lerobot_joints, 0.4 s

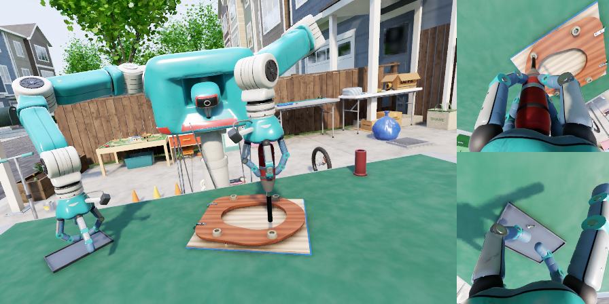R joints 65 65 -96 90 -94 54 -83, 445 -382 44, 0 0 -100, 56 -83 0, 13, tips 0 -14 111, 96 0 108, 0 13 111, -96 0 108. L joints 94 25 -100 60 -71 73 -48, 553 103 193, -2 3 -100, -12 -99 -3, 24, tips 0 19 121, 18 0 122, 0 -18 122, -19 0 122. Torso joints 497. Base. Camera 1055 -23 382, -96 8 -25, 12 99 -12
{"right_j1.pos": 65.5, "right_j2.pos": 64.9, "right_j3.pos": -96.4, "right_j4.pos": 90.4, "right_j5.pos": -94.3, "right_j6.pos": 53.6, "right_j7.pos": -83.4, "right_grip.pos": 11, "right_thumb_x.pos": 0.0, "right_thumb_y.pos": -13.6, "right_thumb_z.pos": 111.3, "right_index_x.pos": 96.1, "right_index_y.pos": 0.0, "right_index_z.pos": 108.4, "right_middle_x.pos": 0.0, "right_middle_y.pos": 13.2, "right_middle_z.pos": 111.3, "right_ring_x.pos": -96.3, "right_ring_y.pos": 0.0, "right_ring_z.pos": 108.3, "left_j1.pos": 94.5, "left_j2.pos": 25.1, "left_j3.pos": -100.1, "left_j4.pos": 59.8, "left_j5.pos": -70.9, "left_j6.pos": 73.1, "left_j7.pos": -48.1, "left_grip.pos": 19, "left_thumb_x.pos": 0.0, "left_thumb_y.pos": 19.1, "left_thumb_z.pos": 121.1, "left_index_x.pos": 18.2, "left_index_y.pos": 0.0, "left_index_z.pos": 121.7, "left_middle_x.pos": 0.0, "left_middle_y.pos": -18.0, "left_middle_z.pos": 121.9, "left_ring_x.pos": -19.4, "left_ring_y.pos": 0.0, "left_ring_z.pos": 121.8, "t1.pos": 496.8, "forward.pos": 0.0, "left.pos": 0.0, "turn_left.pos": 0.0}

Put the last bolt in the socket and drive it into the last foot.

{"right_j1.pos": 63.8, "right_j2.pos": 63.0, "right_j3.pos": -96.6, "right_j4.pos": 88.1, "right_j5.pos": -95.0, "right_j6.pos": 52.1, "right_j7.pos": -83.6, "right_grip.pos": 10, "right_thumb_x.pos": 0.0, "right_thumb_y.pos": -13.7, "right_thumb_z.pos": 111.3, "right_index_x.pos": 95.7, "right_index_y.pos": 0.0, "right_index_z.pos": 108.8, "right_middle_x.pos": 0.0, "right_middle_y.pos": 13.2, "right_middle_z.pos": 111.2, "right_ring_x.pos": -95.9, "right_ring_y.pos": 0.0, "right_ring_z.pos": 108.5, "left_j1.pos": 94.6, "left_j2.pos": 25.1, "left_j3.pos": -100.0, "left_j4.pos": 59.9, "left_j5.pos": -70.9, "left_j6.pos": 73.2, "left_j7.pos": -48.0, "left_grip.pos": 7, "left_thumb_x.pos": 0.0, "left_thumb_y.pos": -6.8, "left_thumb_z.pos": 104.5, "left_index_x.pos": -17.9, "left_index_y.pos": -4.0, "left_index_z.pos": 92.6, "left_middle_x.pos": -1.0, "left_middle_y.pos": 18.0, "left_middle_z.pos": 91.9, "left_ring_x.pos": 16.6, "left_ring_y.pos": -4.0, "left_ring_z.pos": 92.6, "t1.pos": 496.9, "forward.pos": -0.1, "left.pos": 0.0, "turn_left.pos": 0.0}
